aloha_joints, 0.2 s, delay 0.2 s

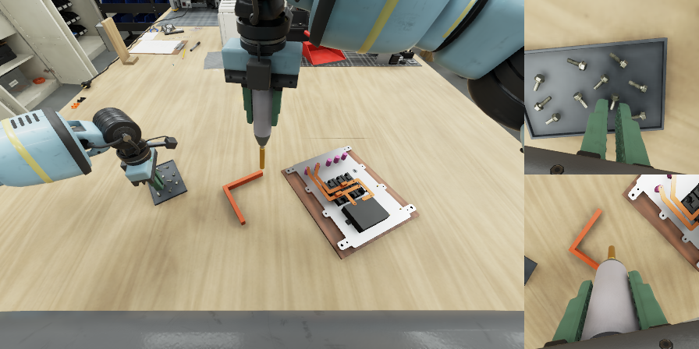R joints 134 9 -85 79 -77 100 80, 520 -1 272, 0 0 -100, -16 -99 0, 36. L joints 110 51 -94 93 -97 78 -33, 540 308 21, 0 0 -100, -97 -23 0, 10. Torso joints 365. Base. Head 0 52. Camera 204 0 499, 61 0 -79, 0 -100 0
[1.925, 0.892, -1.649, 1.629, -1.694, 1.361, -0.584, 0.09, 2.344, 0.165, -1.479, 1.372, -1.349, 1.741, 1.402, 0.33, 0.365, 0.000, 0.000, 0.000, -0.001, 0.909]

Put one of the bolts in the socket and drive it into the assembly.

[1.914, 0.883, -1.651, 1.611, -1.693, 1.356, -0.603, 0.09, 2.345, 0.164, -1.478, 1.370, -1.348, 1.743, 1.402, 0.18, 0.365, 0.000, 0.000, 0.000, -0.001, 0.909]
